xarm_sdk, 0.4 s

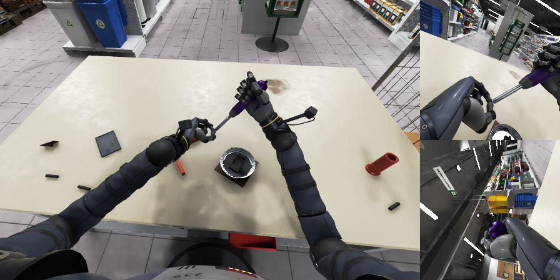R 552 -54 1077, -7 70 71, 99 16 -5, 0, tips 34 60 105, 20 36 72, 5 35 71, -9 32 64, -22 31 61. L 520 13 885, 26 -82 -51, -95 -30 -1, 0, tips 18 -40 106, 19 -53 107, 6 -45 64, -11 -42 57, -22 -41 52. Base. Camera 126 6 1359, 60 4 -80, 7 -100 0
right.set_servo_cartesian([551.8, -53.7, 1077.2, -4.0, -44.4, -78.3])
right.set_gripper_position(0)
right.move_thumb(34.4, 60.2, 104.8)
right.move_index(19.5, 35.7, 72.1)
right.move_middle(5.4, 35.2, 71.3)
right.move_ring(-9.2, 32.1, 64.2)
right.move_little(-21.9, 30.9, 60.8)
left.set_servo_cartesian([519.8, 13.2, 884.5, -178.8, -59.1, -73.6])
left.set_gripper_position(0)
left.move_thumb(18.3, -40.1, 105.7)
left.move_index(19.1, -52.9, 107.0)
left.move_middle(6.4, -44.8, 64.2)
left.move_ring(-10.5, -41.9, 57.5)
left.move_little(-21.8, -41.3, 52.4)
base.move(0.0, 0.0, 0.0)

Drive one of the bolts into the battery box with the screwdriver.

right.set_servo_cartesian([550.5, -54.3, 1078.3, -4.1, -44.5, -78.2])
right.move_thumb(34.3, 71.9, 97.4)
right.move_index(20.7, 44.6, 53.1)
right.move_middle(6.2, 41.2, 52.3)
right.move_ring(-10.0, 43.1, 52.1)
right.move_little(-22.3, 41.9, 49.0)
left.set_servo_cartesian([518.6, 12.7, 885.7, -179.3, -59.0, -73.0])
left.move_thumb(19.1, -43.1, 104.6)
left.move_index(19.6, -50.0, 105.2)
left.move_middle(6.3, -44.1, 65.0)
left.move_ring(-10.5, -41.8, 57.6)
left.move_little(-21.4, -41.1, 52.6)
